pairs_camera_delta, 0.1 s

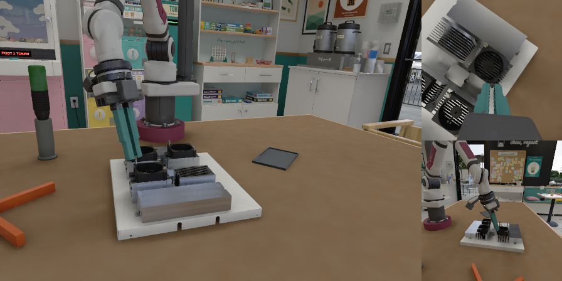R -152 24 567, 20 97 10, -64 21 -74, 6. Camera 298, 5 -95 -30

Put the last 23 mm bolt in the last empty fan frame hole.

position x=+0 y=+4 z=+1 grip=-6
